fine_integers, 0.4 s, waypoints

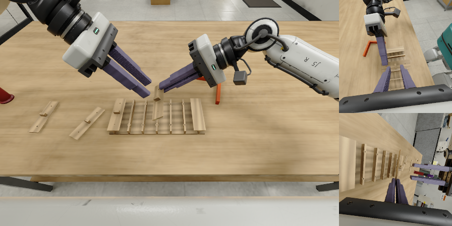R 454 15 108, -1 82 -57, 0 57 82, 4. L 408 65 152, 0 -57 -82, -100 0 0, 34. Base. Camera 142 0 408, 58 0 -82, 0 -100 0
45351,1470,10828,25,-27787,-14489,415,40839,6496,15159,18725,-18721,5947,3382,0,0,0

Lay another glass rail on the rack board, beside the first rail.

45352,1468,10843,27,-27786,-14491,405,40866,4041,11015,18873,-18714,5888,3382,-8,0,0
